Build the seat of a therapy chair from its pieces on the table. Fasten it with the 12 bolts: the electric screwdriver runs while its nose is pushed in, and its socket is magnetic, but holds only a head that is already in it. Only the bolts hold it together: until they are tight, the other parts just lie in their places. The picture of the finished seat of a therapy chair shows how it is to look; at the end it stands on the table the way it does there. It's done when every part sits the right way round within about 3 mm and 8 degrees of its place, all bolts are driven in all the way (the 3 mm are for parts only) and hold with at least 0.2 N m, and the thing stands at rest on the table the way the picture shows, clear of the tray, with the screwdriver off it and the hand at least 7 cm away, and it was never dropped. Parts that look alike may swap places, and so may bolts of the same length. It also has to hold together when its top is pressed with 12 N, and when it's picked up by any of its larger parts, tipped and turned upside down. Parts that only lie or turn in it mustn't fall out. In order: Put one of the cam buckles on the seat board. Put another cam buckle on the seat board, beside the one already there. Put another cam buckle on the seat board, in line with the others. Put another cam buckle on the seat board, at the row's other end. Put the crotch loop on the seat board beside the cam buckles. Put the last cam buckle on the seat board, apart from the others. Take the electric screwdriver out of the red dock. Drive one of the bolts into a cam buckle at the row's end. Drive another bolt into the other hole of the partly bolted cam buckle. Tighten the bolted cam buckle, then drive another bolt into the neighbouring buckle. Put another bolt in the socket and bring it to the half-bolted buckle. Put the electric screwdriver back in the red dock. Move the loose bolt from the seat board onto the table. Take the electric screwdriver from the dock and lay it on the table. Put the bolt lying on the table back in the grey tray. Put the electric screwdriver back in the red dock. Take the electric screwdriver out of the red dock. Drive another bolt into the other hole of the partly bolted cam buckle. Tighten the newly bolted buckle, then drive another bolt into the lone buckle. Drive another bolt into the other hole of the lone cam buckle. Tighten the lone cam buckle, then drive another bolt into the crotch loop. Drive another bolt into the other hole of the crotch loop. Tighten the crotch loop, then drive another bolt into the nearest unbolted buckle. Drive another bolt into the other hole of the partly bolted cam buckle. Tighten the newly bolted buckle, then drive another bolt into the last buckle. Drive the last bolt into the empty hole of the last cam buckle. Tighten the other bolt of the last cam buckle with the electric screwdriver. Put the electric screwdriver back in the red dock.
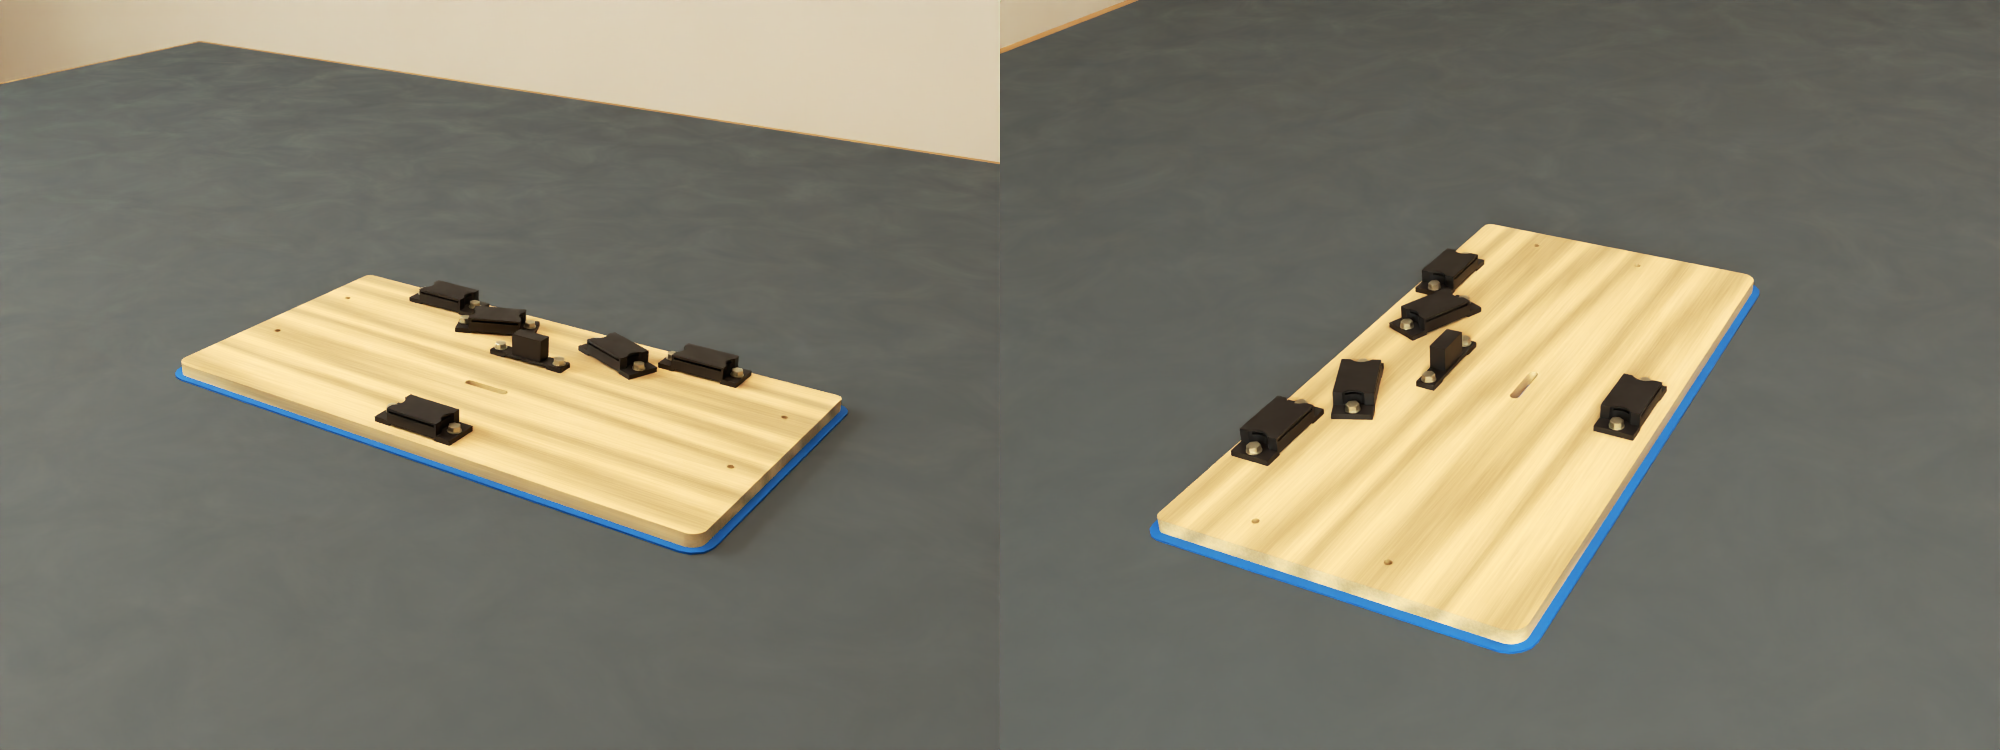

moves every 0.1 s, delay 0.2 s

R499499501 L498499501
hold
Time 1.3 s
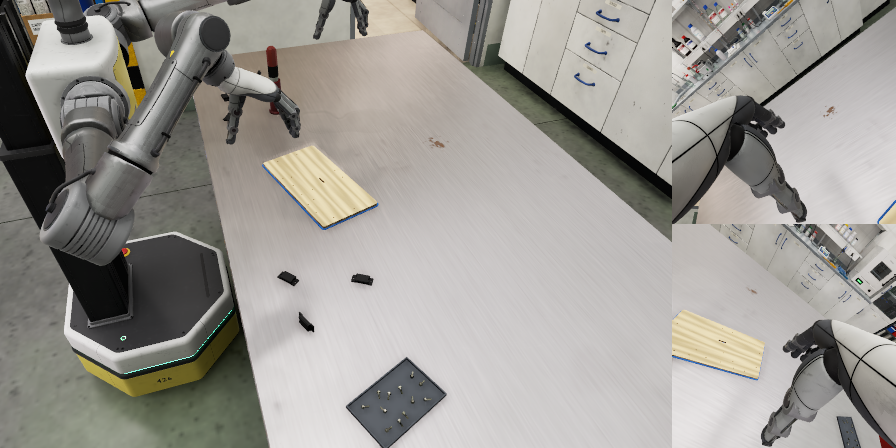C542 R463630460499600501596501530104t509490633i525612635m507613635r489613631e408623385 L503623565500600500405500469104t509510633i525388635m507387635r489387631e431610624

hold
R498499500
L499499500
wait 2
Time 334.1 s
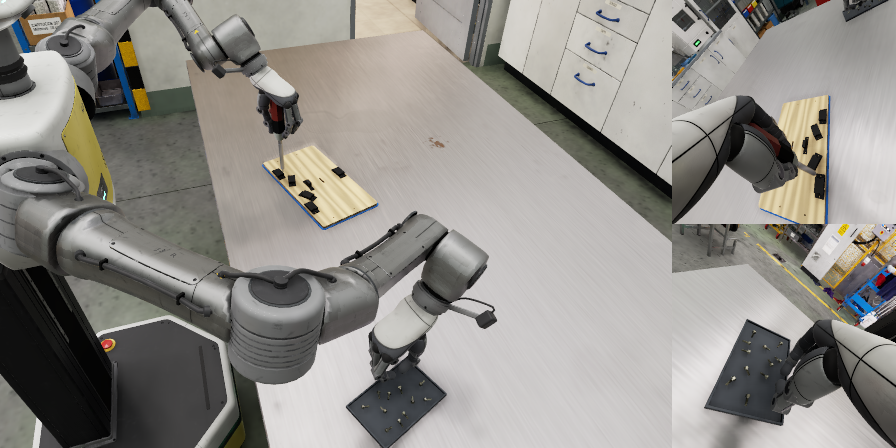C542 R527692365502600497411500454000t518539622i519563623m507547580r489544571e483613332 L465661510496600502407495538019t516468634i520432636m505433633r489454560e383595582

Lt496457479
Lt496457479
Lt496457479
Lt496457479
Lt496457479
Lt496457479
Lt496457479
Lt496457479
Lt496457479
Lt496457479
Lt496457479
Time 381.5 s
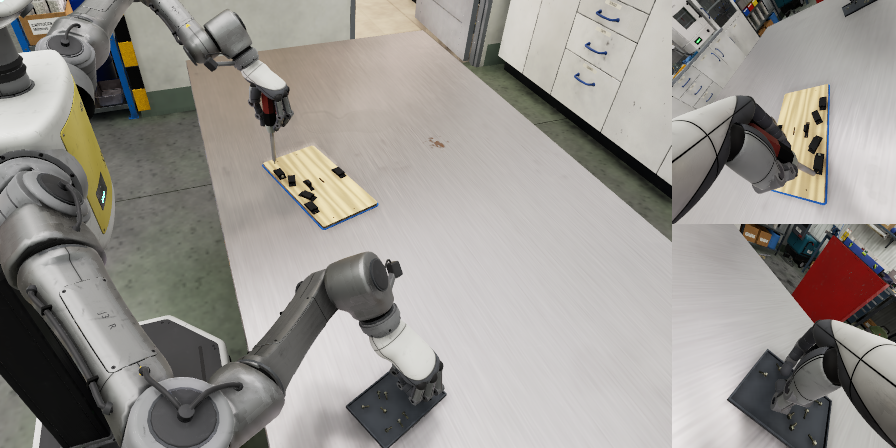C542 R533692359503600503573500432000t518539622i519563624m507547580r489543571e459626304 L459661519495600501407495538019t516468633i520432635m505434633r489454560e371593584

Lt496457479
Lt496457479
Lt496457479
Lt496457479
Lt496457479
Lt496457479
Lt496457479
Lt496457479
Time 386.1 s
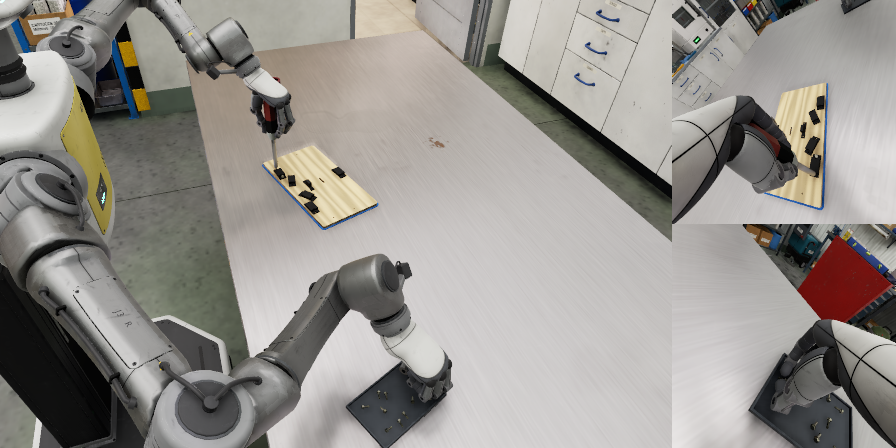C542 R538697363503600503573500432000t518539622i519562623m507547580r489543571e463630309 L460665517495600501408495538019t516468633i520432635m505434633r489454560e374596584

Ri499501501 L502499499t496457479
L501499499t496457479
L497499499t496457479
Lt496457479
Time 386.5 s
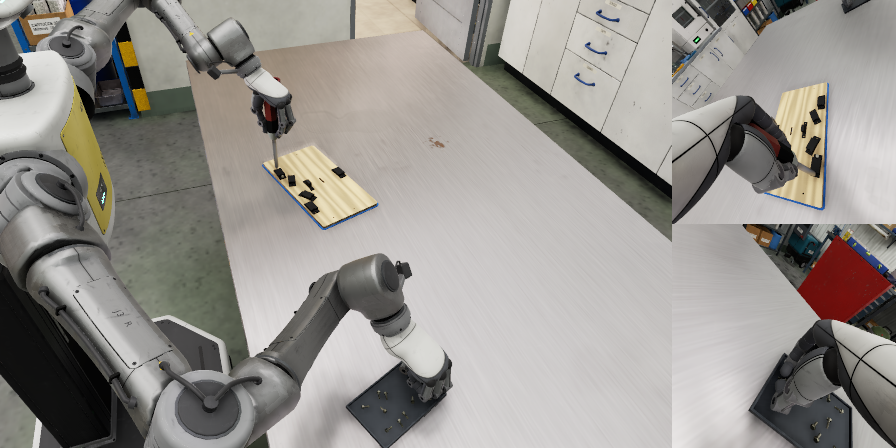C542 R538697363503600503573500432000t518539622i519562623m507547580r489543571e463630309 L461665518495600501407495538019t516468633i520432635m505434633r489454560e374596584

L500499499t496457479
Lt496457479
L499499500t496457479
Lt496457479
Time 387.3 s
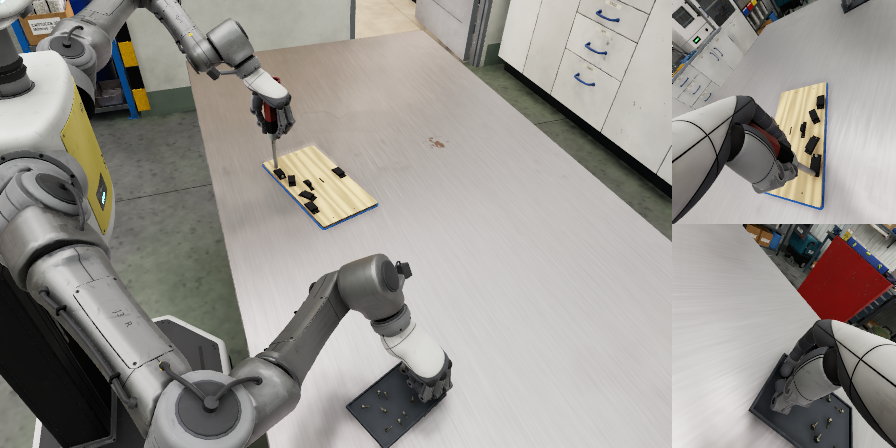C542 R538697363503600503574500432000t518539622i519562624m507547580r489543571e463630309 L460665518495600501407495538019t516468633i520432635m505434633r489454560e374596584

Lt496457479
Lt496457479
Lt496457479
Lt496457479
Lt496457479
Lt496457479
Ri499502502 Lt496457479
Lt496457479
Lt496457479
Lt496457479
Ri499502501 Lt496457479
Lt496457479
Lt496457479
Lt496457479
Lt496457479
Lt496457479
Lt496457479
Lt496457479
Lt496457479
Lt496457479
Lt496457479
Lt496457479
Lt496457479
Lt496457479
Ri499503501 Lt496457479
Lt496457479
Lt496457479
Lt496457479
Rt500501500i499502501 Lt496457479
R500501499t500504500i500497501 L498498499t496457479
R500502499t501505500i501496500 L497498498t496457479
Rt501505500i501496500 L497499499t496457479
Rt501504500i501496500 L498501500t496457479
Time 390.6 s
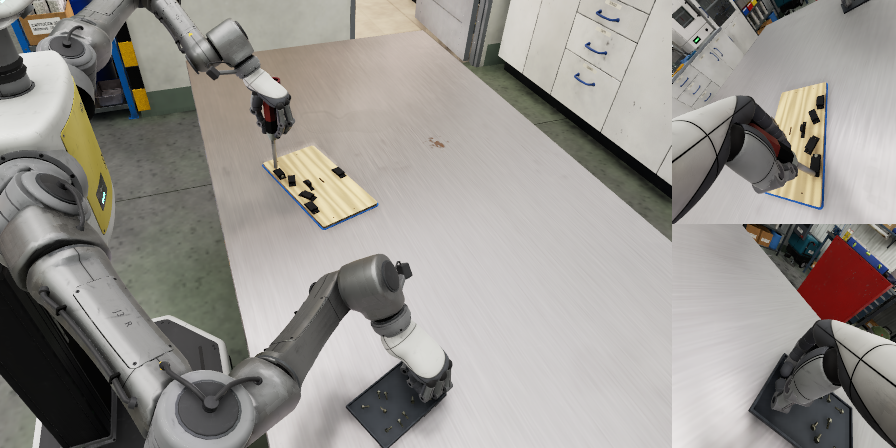C542 R538697363503600503573500432000t518542622i519560624m507547580r489543571e463630309 L460665517495600501407495538019t516468633i520432635m505434633r489454560e374596584

Ri500496501 L498501501t496457479
Rt500502499i500499500 L498501501t496457479
Rt500504498i500497498m500500497r500500497 L500500500t496457479
L503499498t496457479
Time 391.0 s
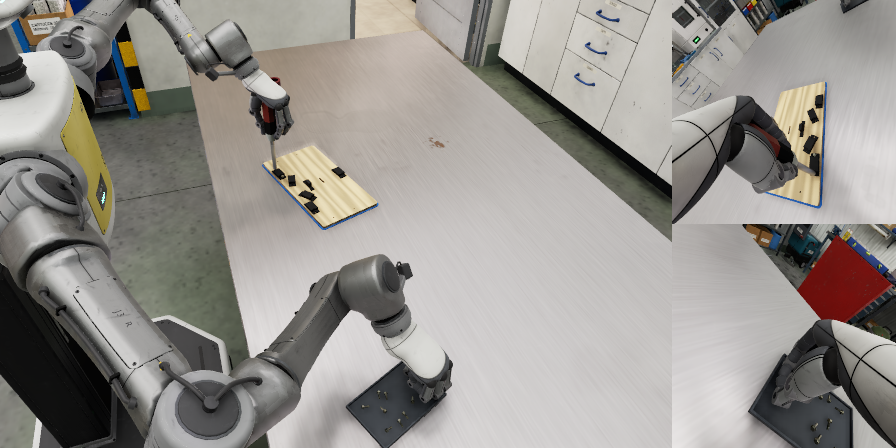C542 R538697363503600503573500432000t519545623i520557624m507547580r489543571e463630309 L459666518495600501408495538019t516468633i520432635m505434633r489454560e373597584

Rt500505499i500496499m500500496r500500497 L501499498t496457479e506493498
Rt500505499m500500497r500500497 L497499499t496457479e502485497
Rm500500497r500500497 L497499499t496457479
Rt500505498m500500497r500500497 L501499498t496457479
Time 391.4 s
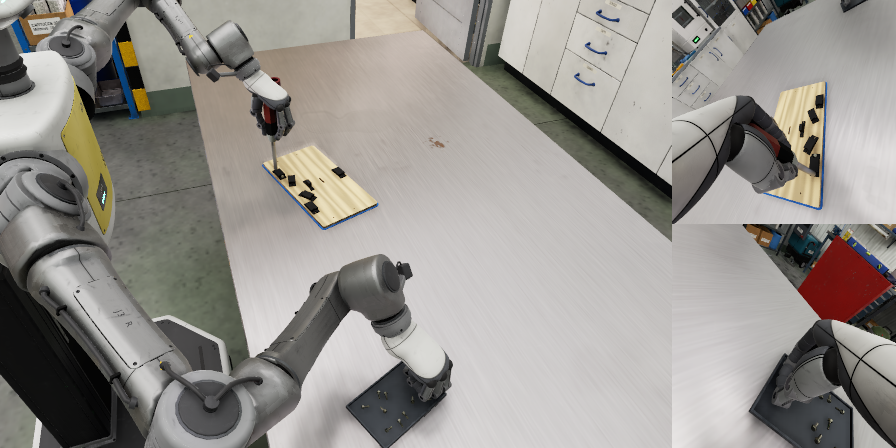C542 R538697363503600503574500432000t519545622i520557623m507547576r489543567e463631309 L459666517495600502407495538019t516468633i520432635m505434633r489454560e374594583

Rm500500497r500501497 L501499500t496457479
Rt500505498m500500497 L498499502t496457479
Rt500505498m500500497r500501498 L498499502t496457479
Rt500505498m500501497r500501498 L501499500t496457479
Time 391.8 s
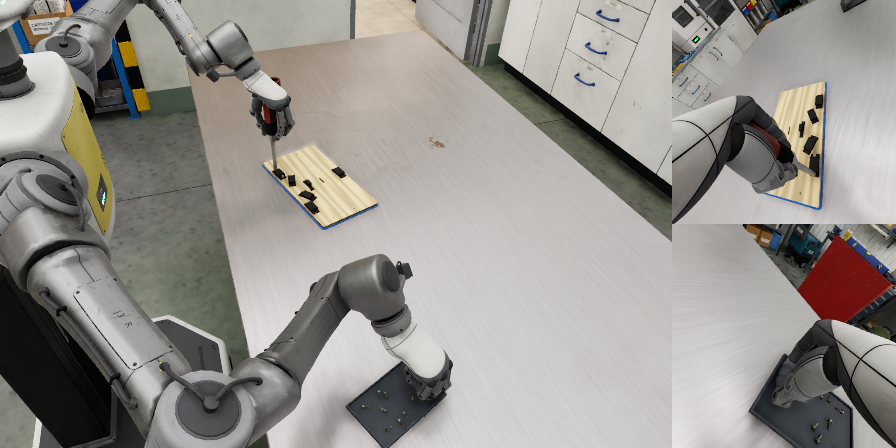C542 R538697363503600503574500432000t519545622i520557623m507548572r489544564e463631309 L460666517495600502408495538019t516468633i520432635m505434633r489454560e374593583

Rt500505498r500501499 L500499499t496457479
Rt500505498 L496499500t496457479
Rt500505498r500501500 L497499500t496457479
Rt500505498 L501499499t496457479e505498499
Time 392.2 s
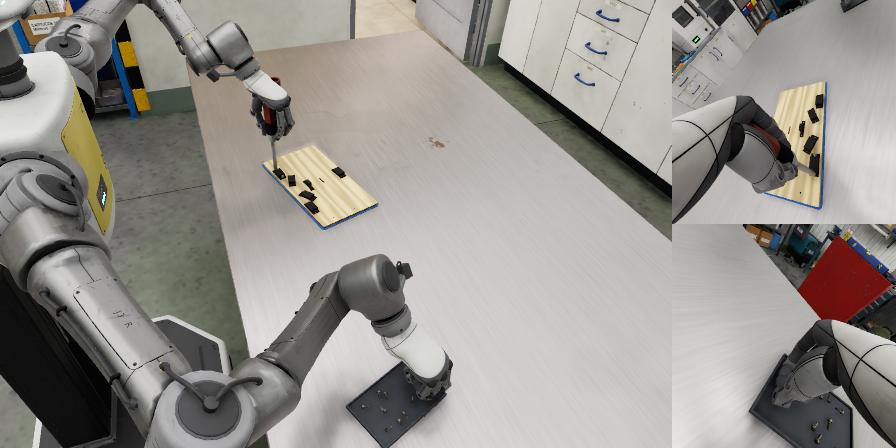C542 R538697363503600503574500432000t519545622i520557623m507548569r489545562e463631309 L459666517495600501408495538019t516468633i520432635m505434633r489454560e374593583

Rt500505498 Lt496457479
Rt500505498 L499499499t496457479
Rt500505498 L498500499t496457479
Rt500505498 L498502500t496457479
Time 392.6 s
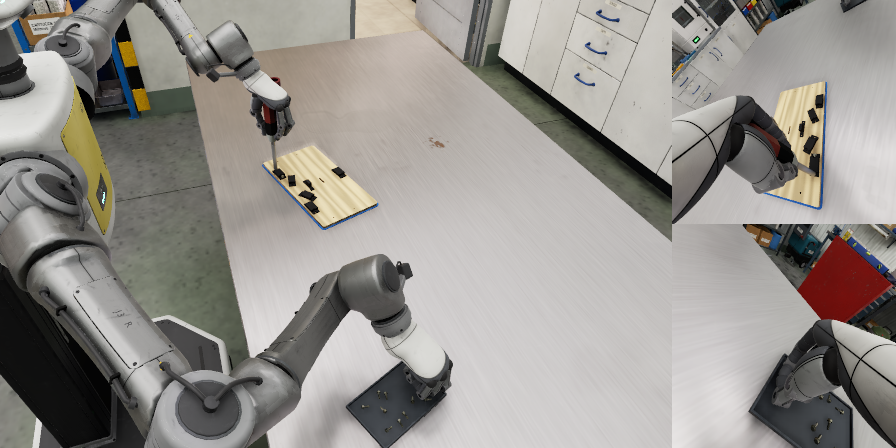C542 R538697363503600503574500432000t519545622i520557623m507548569r489546562e463630309 L460666517495600502408495538019t516468633i520432635m505434633r489454560e374593583

Rt500505498 L499503500t496457479
Rt500505498 L499505500t496457479
Rt500505498 L499505500t496457479
Rt500505498 Lt496457479
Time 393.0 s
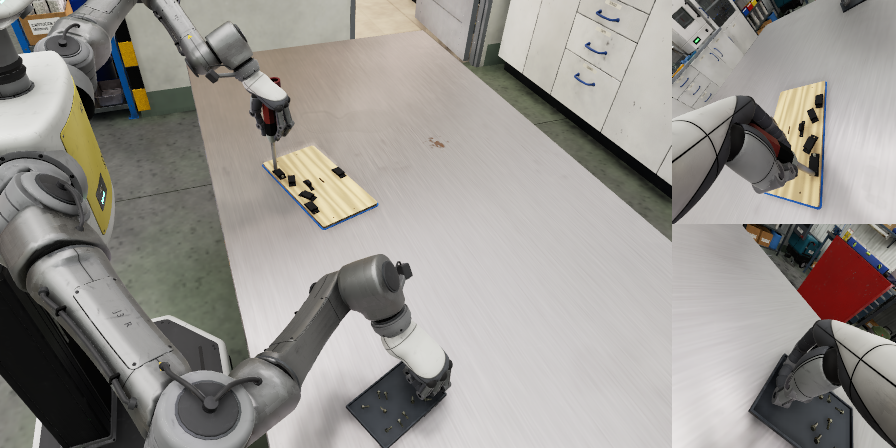C542 R538697363503600503574500432000t519545622i520557623m507548569r489546562e463631309 L460667517496600502408495538019t516468633i520432635m505434633r489454560e374593583

Rt500505498 L499504500t496457479
Rt500505498 Lt496457479
Rt500505498 L499504500t496457479
Rt500505498 Lt496457479
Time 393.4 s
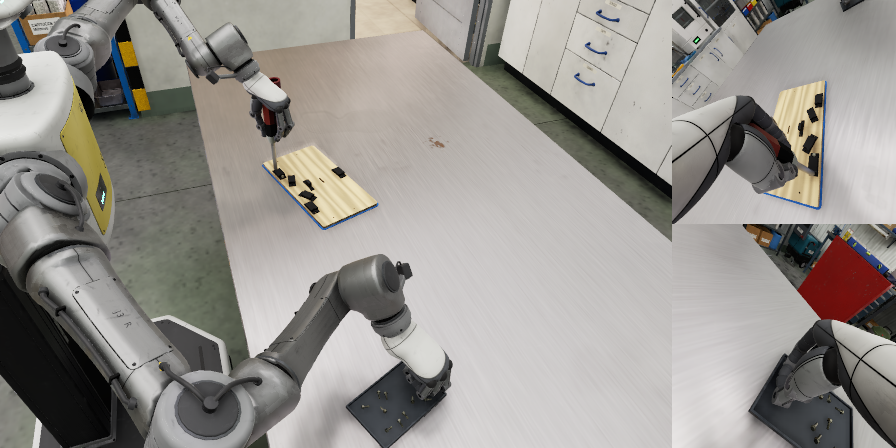C542 R538697363503600503574500432000t519545622i520557623m507548569r489546562e463631309 L460667517496600502408495538019t516468633i520433635m505434633r489454560e375594583

Rt500505498 Lt496457479
Rt500505498 L499504500t496457479
Rt500505498 Lt496457479
Rt500505498 Lt496457479
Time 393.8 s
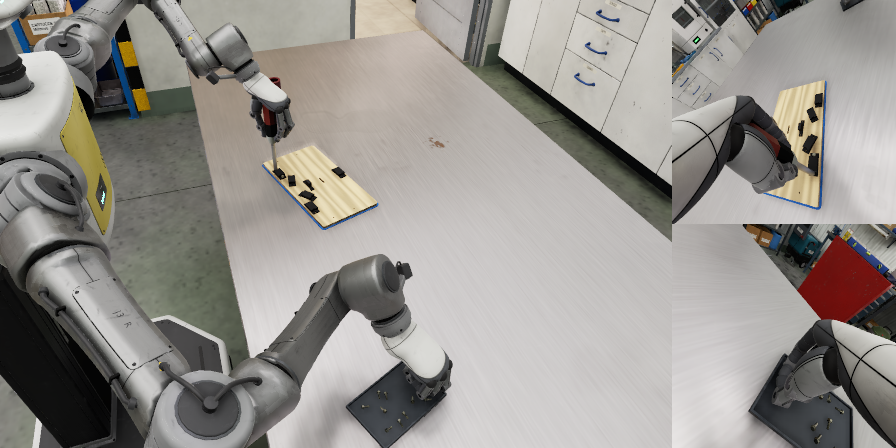C542 R538697363503600503574500432000t519545622i520557623m507548569r489546562e463631309 L460668517496600502408495538019t516468633i520433635m505434633r489454560e375594583

Rt500505498i501496498 L499504500t496457479
Rt500505498 Lt496457479
Rt500505498 Lt496457479
Rt499505498 Lt496457479
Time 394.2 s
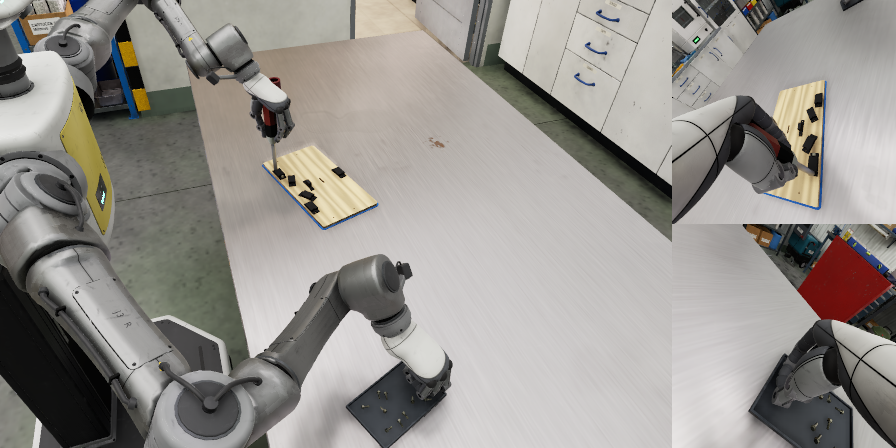C542 R538697363503600503574500432000t519545622i520557623m507548569r489546562e463631309 L460668517496600502407495538019t516468633i520433635m505434633r489454560e375594583

Rt499505498 Lt496457479
Rt499505498 Lt496457479
Rt499505498 Lt496457479
Rt499505498 Lt496457479
